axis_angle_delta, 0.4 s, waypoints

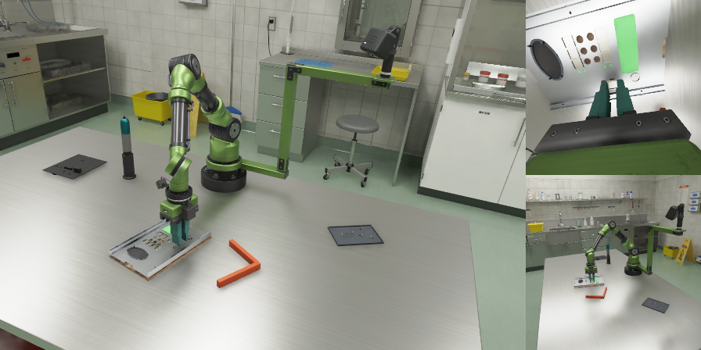R 421 82 40, 0 0 -100, -97 23 0, 16. Camera 1200 601 703, -84 -31 -44, -38 92 7

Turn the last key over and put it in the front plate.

position: 0.0 0.0 -0.6; rotation: 0.00 0.00 1.00 1.0; gripper: 1.2
